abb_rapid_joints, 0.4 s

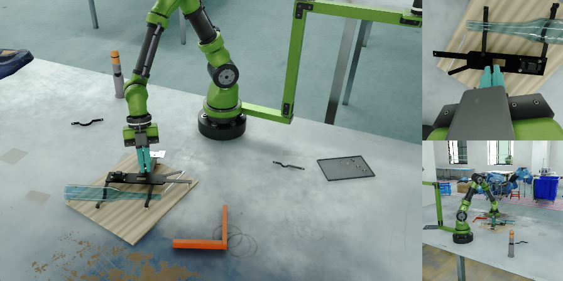R joints 51 21 29 128 11 28 -83, 352 -92 55, 28 20 -94, 57 -82 0, 6. Camera 1054 430 787, -73 -33 -60, -41 91 0
MoveAbsJ [51.3,20.7,29.1,127.7,11.0,28.5,-82.9], vmax, fine, tool0;
g_MoveTo 6.1;

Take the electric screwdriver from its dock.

MoveAbsJ [51.2,20.7,29.1,127.8,11.1,28.4,-82.7], vmax, fine, tool0;
g_MoveTo 21.1;
